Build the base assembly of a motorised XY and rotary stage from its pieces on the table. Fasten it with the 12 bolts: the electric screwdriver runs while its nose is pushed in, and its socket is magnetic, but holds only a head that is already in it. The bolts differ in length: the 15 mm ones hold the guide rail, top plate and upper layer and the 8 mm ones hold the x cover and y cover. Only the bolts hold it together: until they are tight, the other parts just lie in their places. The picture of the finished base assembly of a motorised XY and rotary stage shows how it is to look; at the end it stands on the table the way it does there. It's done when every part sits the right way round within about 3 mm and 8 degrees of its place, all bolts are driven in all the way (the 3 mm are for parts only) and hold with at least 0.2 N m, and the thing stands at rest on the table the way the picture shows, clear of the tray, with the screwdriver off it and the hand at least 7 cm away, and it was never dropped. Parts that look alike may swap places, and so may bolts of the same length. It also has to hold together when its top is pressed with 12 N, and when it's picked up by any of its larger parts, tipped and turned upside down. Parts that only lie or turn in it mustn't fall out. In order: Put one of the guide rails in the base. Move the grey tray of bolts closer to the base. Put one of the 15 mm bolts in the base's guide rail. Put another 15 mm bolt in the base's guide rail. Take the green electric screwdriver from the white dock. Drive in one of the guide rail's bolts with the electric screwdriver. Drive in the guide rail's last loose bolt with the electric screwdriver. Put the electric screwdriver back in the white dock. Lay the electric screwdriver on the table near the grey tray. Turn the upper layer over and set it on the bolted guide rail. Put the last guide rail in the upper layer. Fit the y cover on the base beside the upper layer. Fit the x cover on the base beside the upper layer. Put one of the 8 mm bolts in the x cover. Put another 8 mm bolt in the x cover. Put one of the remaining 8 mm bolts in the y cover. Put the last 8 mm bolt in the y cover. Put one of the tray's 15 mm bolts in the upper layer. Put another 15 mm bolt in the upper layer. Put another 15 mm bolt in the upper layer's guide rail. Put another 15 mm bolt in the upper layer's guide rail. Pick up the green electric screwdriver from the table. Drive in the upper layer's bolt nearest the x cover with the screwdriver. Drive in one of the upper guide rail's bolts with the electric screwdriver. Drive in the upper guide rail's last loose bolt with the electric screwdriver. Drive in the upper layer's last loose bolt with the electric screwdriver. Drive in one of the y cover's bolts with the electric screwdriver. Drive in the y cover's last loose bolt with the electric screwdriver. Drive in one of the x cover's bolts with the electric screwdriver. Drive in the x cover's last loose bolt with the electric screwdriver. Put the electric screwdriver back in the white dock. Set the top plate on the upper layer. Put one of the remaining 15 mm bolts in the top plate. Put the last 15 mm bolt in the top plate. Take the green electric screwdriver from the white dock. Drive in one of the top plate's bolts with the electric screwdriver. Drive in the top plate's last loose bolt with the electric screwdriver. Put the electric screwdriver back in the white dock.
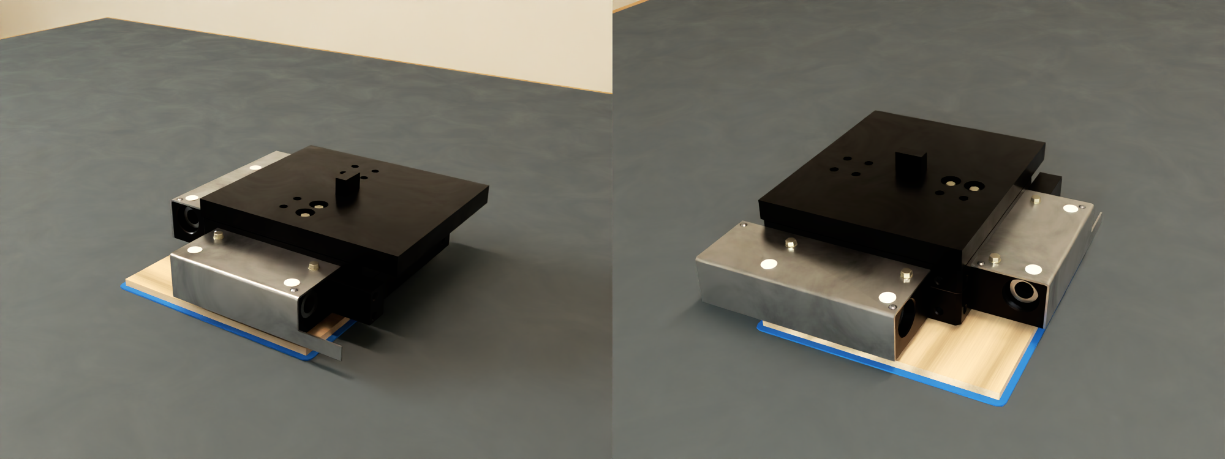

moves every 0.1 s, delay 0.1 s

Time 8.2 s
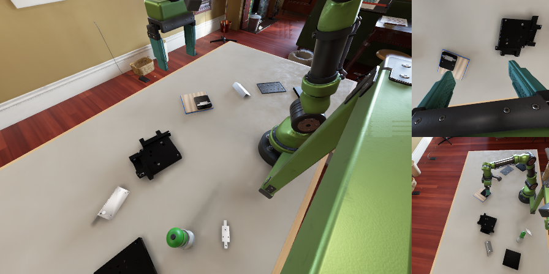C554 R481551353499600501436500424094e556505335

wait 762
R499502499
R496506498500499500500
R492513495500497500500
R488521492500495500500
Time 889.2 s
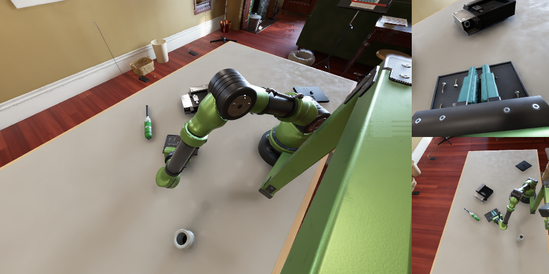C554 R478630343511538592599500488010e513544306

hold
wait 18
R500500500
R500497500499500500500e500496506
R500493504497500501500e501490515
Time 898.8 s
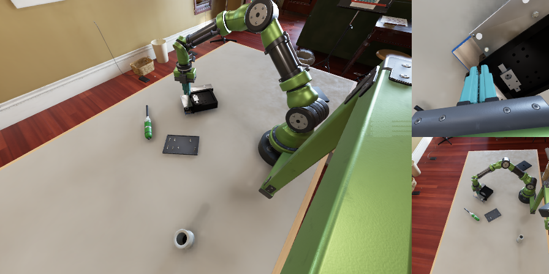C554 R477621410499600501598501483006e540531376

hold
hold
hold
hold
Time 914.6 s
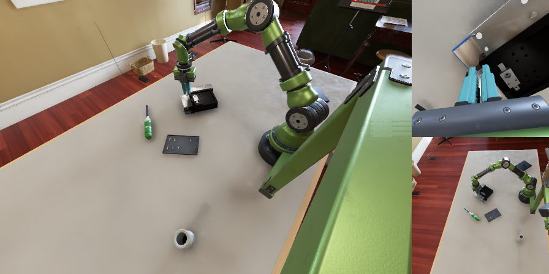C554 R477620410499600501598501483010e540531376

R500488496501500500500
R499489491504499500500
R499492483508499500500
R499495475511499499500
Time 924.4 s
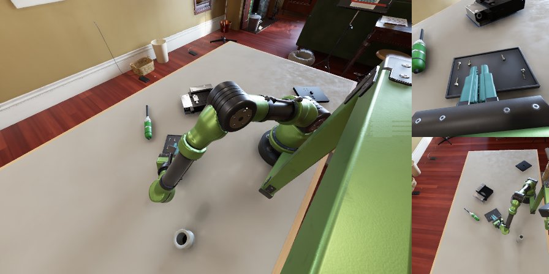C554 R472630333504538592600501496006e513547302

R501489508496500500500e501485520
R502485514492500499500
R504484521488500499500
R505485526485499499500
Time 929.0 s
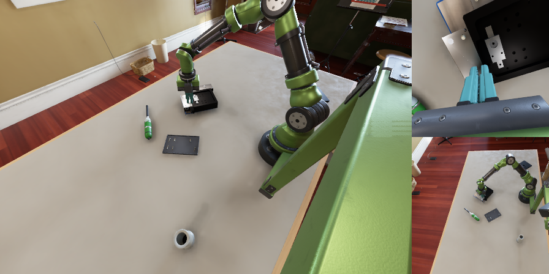C554 R481620392498600503600502509006e546523371

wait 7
R500502500
R500504500
hold
R500501500
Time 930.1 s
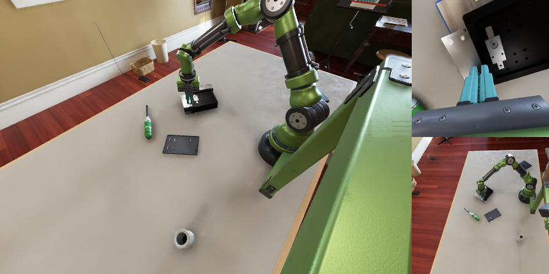C554 R481621392498600503600502509006e546523371

hold
hold
hold
hold
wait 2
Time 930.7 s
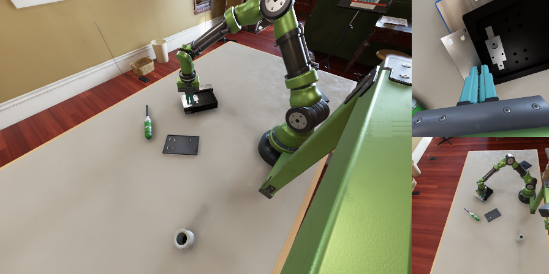C554 R481622392498600503600502509006e546523371

R500500500500500500514
R500500500500500500504
hold
hold
hold
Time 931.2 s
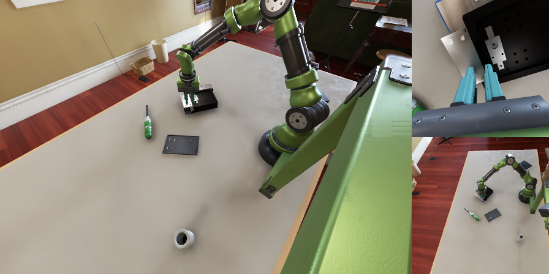C554 R481622392498600503600502509020e546523371

hold
hold
hold
hold
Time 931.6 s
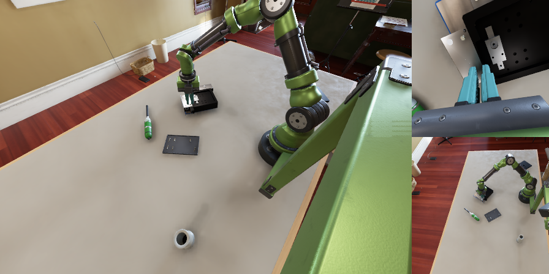C554 R481622392498600503600502509010e546523371

hold
hold
hold
hold
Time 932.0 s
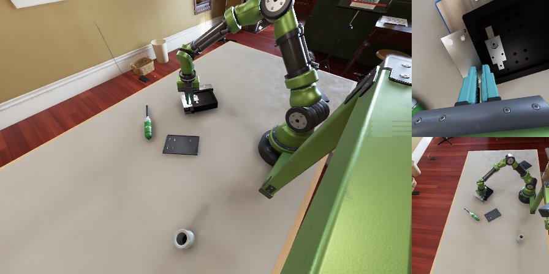C554 R481622392498600503600502509010e546523371

hold
hold
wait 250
R500499500
R500497500
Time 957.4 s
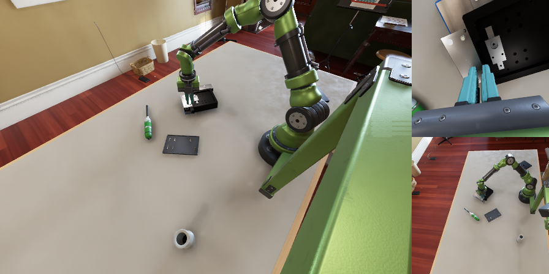C554 R481622392498600503600502509010e546523371

R500493500
R500490500
R500489498502500500500
R500490495504500500500
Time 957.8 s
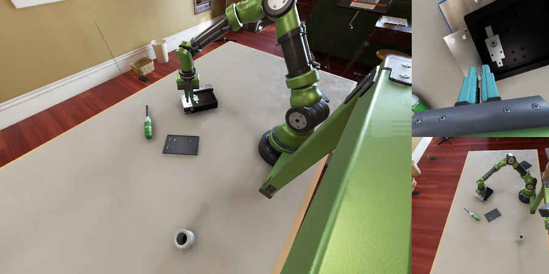C554 R481618392498600503600502509010e547522371

R501494490507501500500
R502498484511502499514
R501501478515502499500
R501504475517502499500
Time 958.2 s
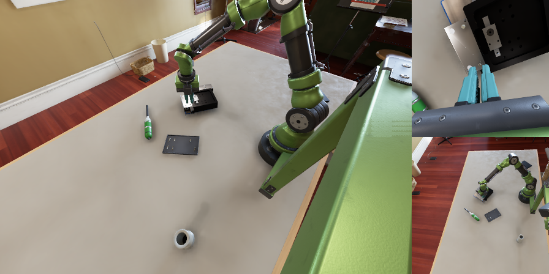C554 R482616386498599517600500507010e546518364

R502505473518502500500
R502505472518502500500
R501505472518502500500
R502505473519502500500
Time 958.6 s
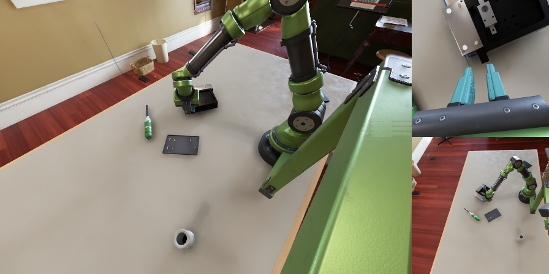C554 R482618374499591542600499504024e541514350

R503504473519502500500
R502504473518502500500
R502504473518502500500
R502503472518502500500
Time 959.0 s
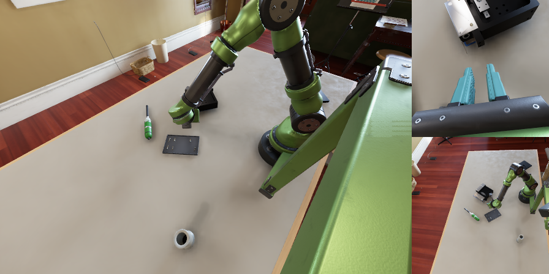C554 R483620362501575566600498501024e533517338

R502503471518502500500
R502503471519502500500
R502504472518501501500
R502505475516501501500
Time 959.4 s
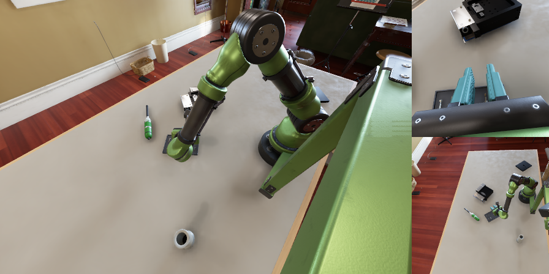C554 R484622349502554584600499498024e523525323

R501506480513501500500e485524477
R501508485509501500500e487521488
R501508492505500500500
R500506497502500500500
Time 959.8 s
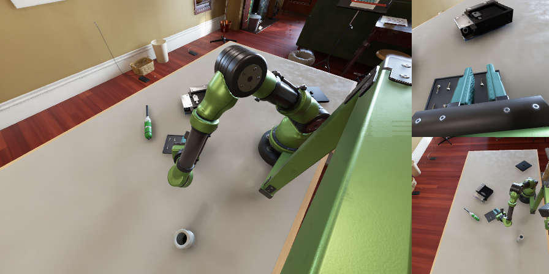C554 R485625341503538592600500497024e516536313

hold
R500501500
R500501500
hold
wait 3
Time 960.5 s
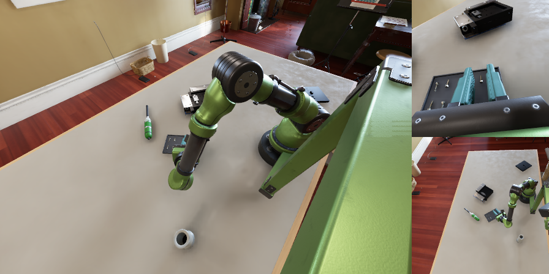C554 R484626341503538593600500496024e515538312

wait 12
R500500500500500500486
hold
hold
R499501500
R499503501
R499503501500501500500
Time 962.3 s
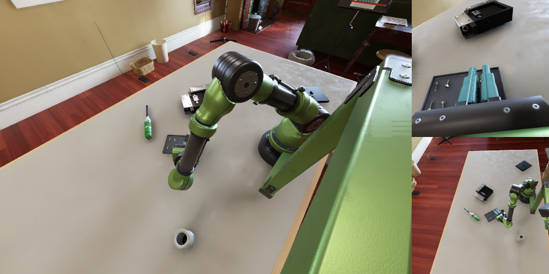C554 R484626341503538593600500496010e515538312

R499503501
R499503501
R499503501500501500500
R499503500
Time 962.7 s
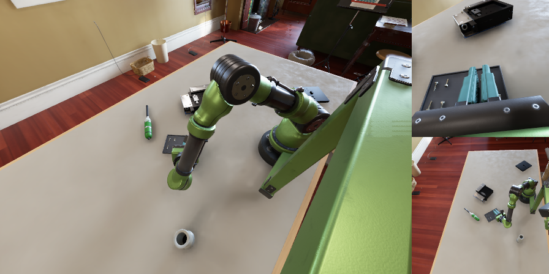C554 R484628341504538593600500495010e514540312

R500503500
R500504500
R500504500
R500503500
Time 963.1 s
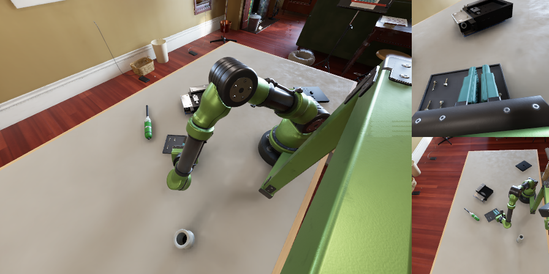C554 R484629341505538593600500495010e513541312

R500502500
hold
hold
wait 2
Re508497479
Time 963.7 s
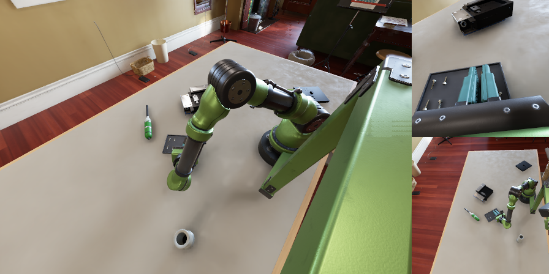C554 R484630341505537593600500495010e513541311

hold
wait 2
R500501500500500500490
hold
hold
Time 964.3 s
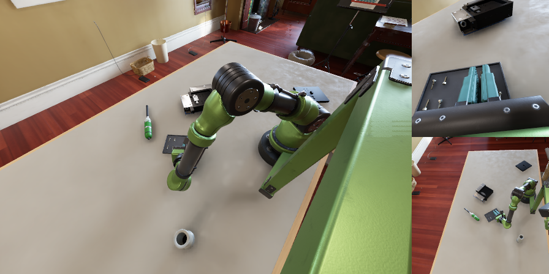C554 R484630341505537593600500495010e515541306

hold
hold
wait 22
R500500500
R500498500
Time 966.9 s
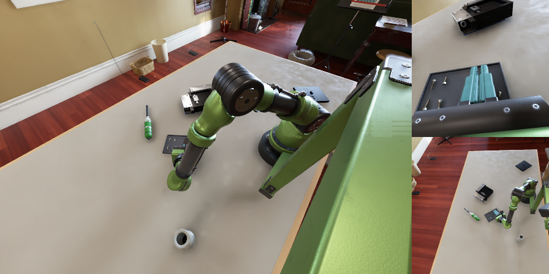C554 R484630341505537593600500495005e515541306

R500495501499500501500e500494509
R501489504497500502500e502488518
R501483508495501503500e507480523
R502480512492502504500
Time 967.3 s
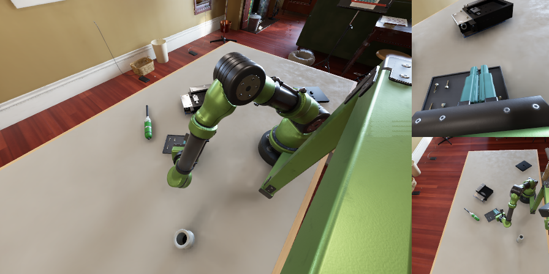C554 R484626342504541591600502495005e515538310

R503481516489502506500
R504484519487503507500
R505487521486504508500
R505489521485504508500
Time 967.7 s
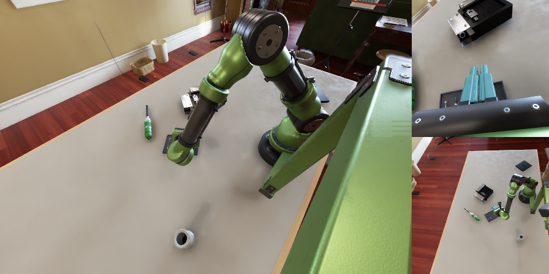C554 R485618350503556583599510490005e523525322

R505491521485504508500
R504494521485504507500
R504495521485504507500
R505495520485505507500
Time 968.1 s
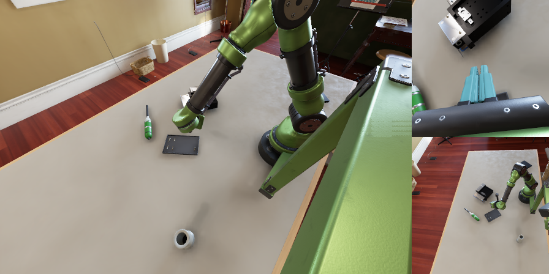C554 R487615359500574567596518480005e535515333

R505495520485505506500
R504496520484505506500
R504496520484506506500
R504496520485506505500
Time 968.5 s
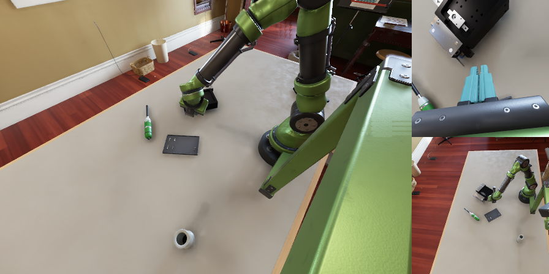C554 R489613368496588548592521468005e547509340

R504496520485506505500
R504497520485506505500
R504498520485506505500
R504498520484506504500
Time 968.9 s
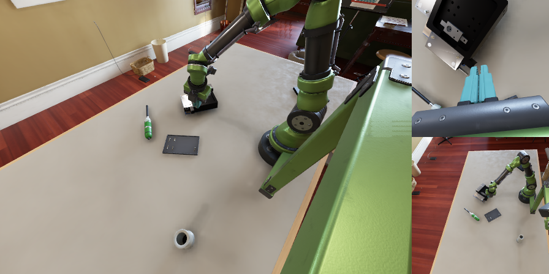C554 R491611377493596527587519455005e554508345

R505499519484506503500
R505501519484506503500
R505504519485506503500
R504508518485506503500
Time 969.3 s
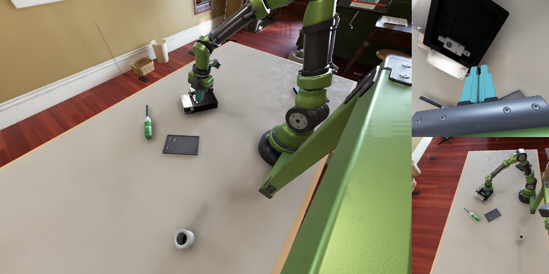C554 R494611386490599504582511443005e557509354

R504511516487505502500
R503514512490504501500
R502514508493503501500
R501511504
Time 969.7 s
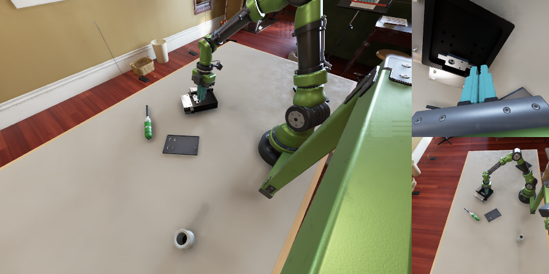C554 R495617392487598487577502436005e557515366

R500508502
R500505500
hold
hold
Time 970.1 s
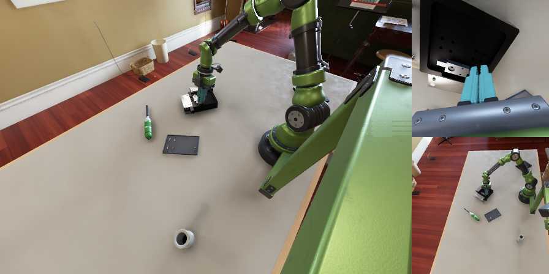C554 R495620393486598486577502436005e556517369

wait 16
R500502500
R500504500
R500505500
R500504500
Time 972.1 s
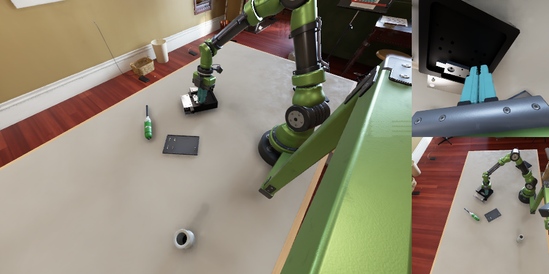C554 R495620393486598486577502436005e556517369

hold
hold
hold
hold
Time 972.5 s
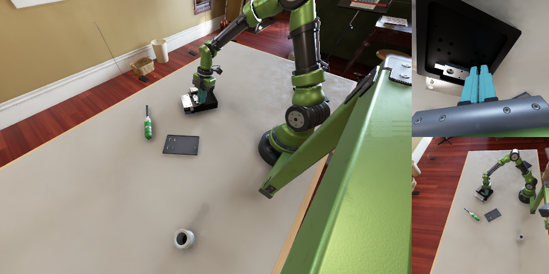C554 R495622393486598486577502436005e556517370

hold
hold
hold
hold
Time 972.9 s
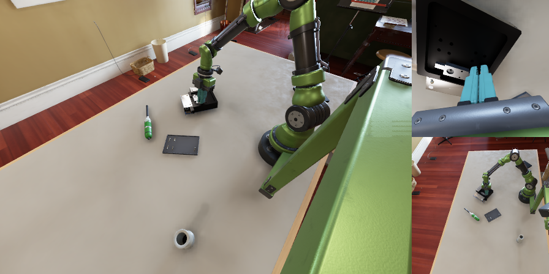C554 R495621393486598486577502436005e556517370

R500500501499500500514
R500500501499500500505
hold
hold
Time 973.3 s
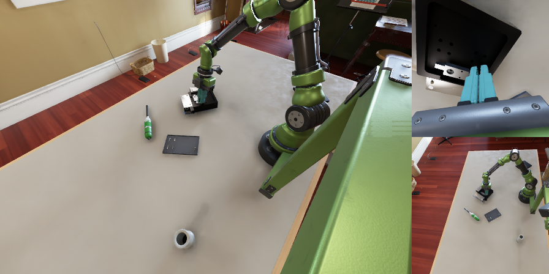C554 R495621393486598485577501436005e556518370

hold
hold
hold
hold
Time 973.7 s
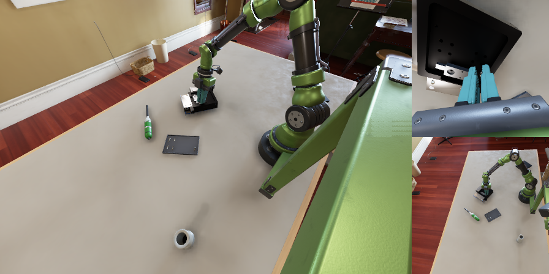C554 R495621393486598485577501436010e556518370

hold
hold
hold
hold
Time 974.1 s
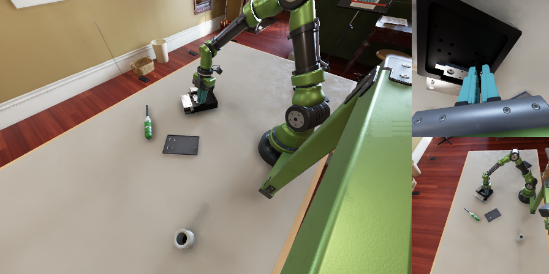C554 R495621393486598485577501436010e556518370

hold
hold
hold
hold
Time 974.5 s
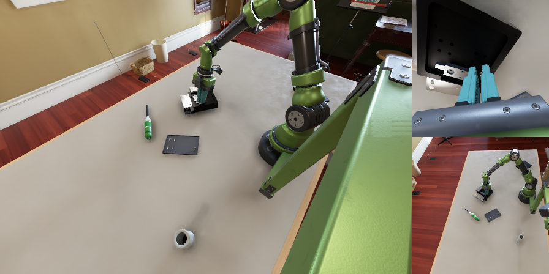C554 R495621393486598485577501436010e556518370

hold
hold
hold
hold
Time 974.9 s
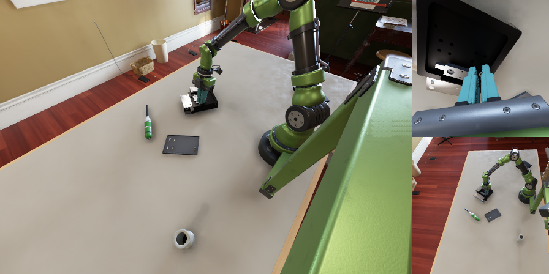C554 R495621393486598485577501436010e556518370

hold
hold
hold
hold
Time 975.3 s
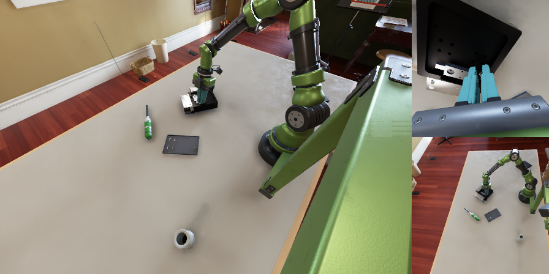C554 R495621393486598485577501436010e556518370

hold
hold
hold
hold
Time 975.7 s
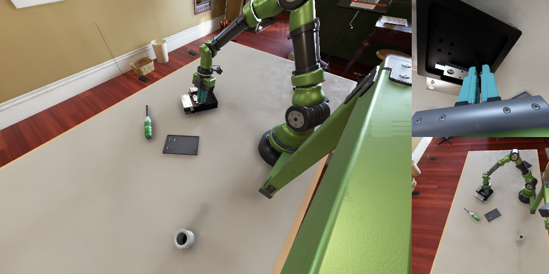C554 R495621393486598485577501436010e556518370

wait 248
R501498500
R501495500
R500491500
R499489499500501500500
R499488498499503499500
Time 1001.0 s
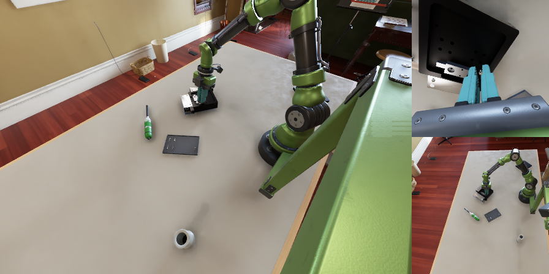C554 R495619393486598485577501436010e557517369

R497489495497505499500
R496492493495508498500
R495495490494511498500
R494498487492514497500
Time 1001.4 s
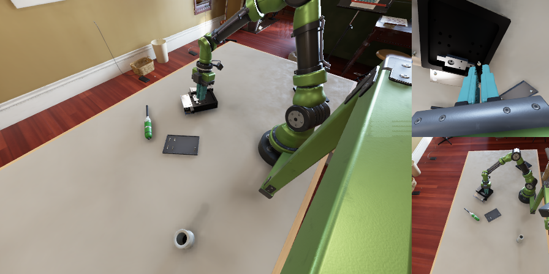C554 R494615391487597482571497430010e557516367

R494499486491515496500
R493500486491515496500
R493500486492515496500
R493501486491516496500
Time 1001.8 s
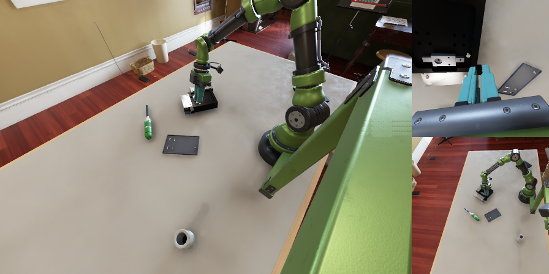C554 R491614385487595473554484417010e555516368

R493501486491515495500
R494501487491515494500
R493501487491515494514
R493501486491514494500
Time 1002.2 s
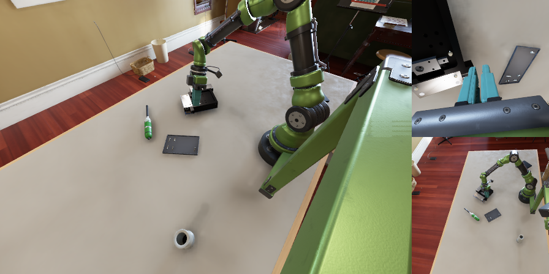C554 R488615378486592462528467410010e551518368

R493501486491514494500
R493501486491514493500
R494502486491514493500
R493502487492514492500
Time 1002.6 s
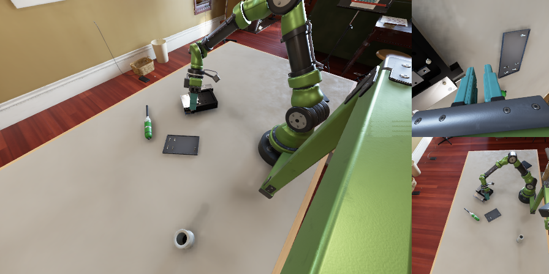C554 R485615372486587453504453412024e548520369

R493501486491514492500
R493501486491513492500
R493502486491513491500
R493502486491513491500
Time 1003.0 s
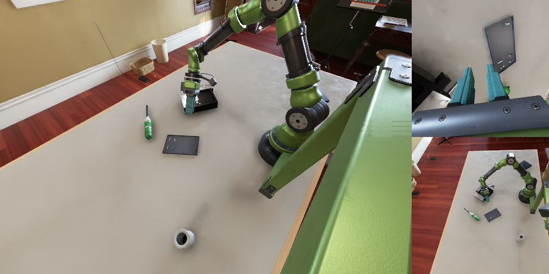C554 R482616367486583446483444419024e546522369

R493501487491513491500
R493501486491512490500
R493502486491512490500
R493502486492512490500
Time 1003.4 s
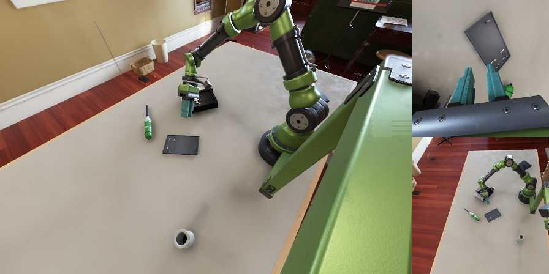C554 R479616360486576436457437435024e541525370

R494502487492512489500
R493501487491511489500
R493501487491511489500
R493502487491511489500
